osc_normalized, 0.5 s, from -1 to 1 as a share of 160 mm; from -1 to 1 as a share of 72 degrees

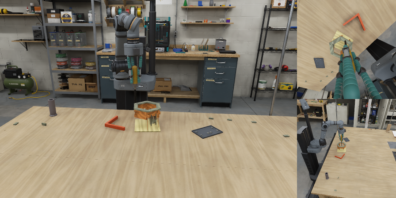R 493 115 285, 0 2 -100, -15 -99 -3, 30. Base. Camera 1678 296 595, -94 -8 -33, -9 100 0

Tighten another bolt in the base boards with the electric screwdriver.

[-0.139, -0.112, -0.047, 0.000, 0.000, 0.000, 0.68, 0.000, 0.000, 0.000]
